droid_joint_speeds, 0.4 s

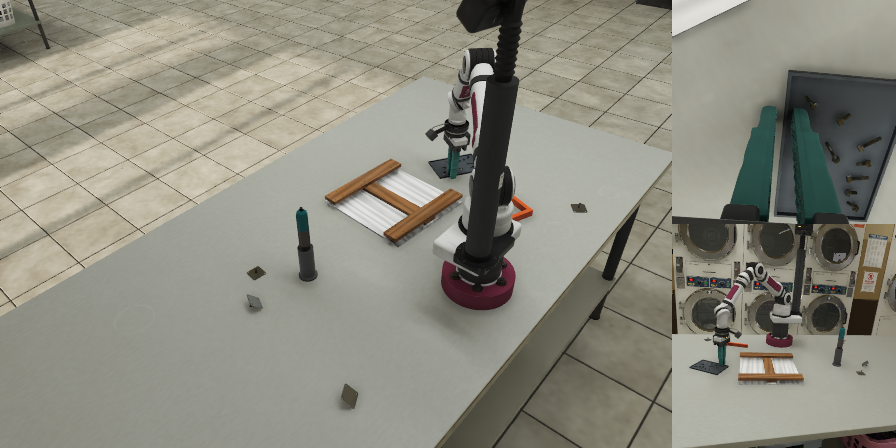R joints 49 53 86 -12 48 61, 307 -350 15, 1 0 -100, 84 -54 1, 12. Camera -442 906 975, 55 -55 -62, -73 -68 -5

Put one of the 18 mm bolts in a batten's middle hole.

[0.00, -0.02, 0.00, 0.00, 0.02, 0.00, 0.85]
